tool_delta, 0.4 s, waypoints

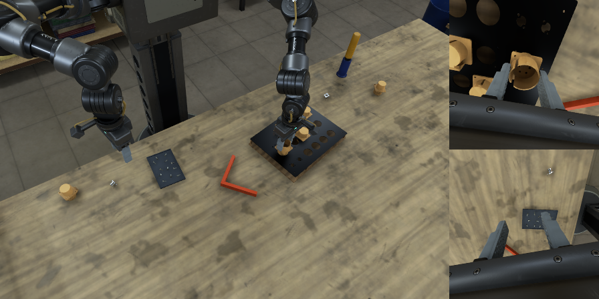R -269 779 572, 0 100 0, -67 0 74, 53. L 243 965 755, 0 100 0, -74 0 -67, 42. Base. Camera 1047, 2 80 60, 100 -3 0

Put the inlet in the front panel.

R500500500500500500500 L500500515500500500490
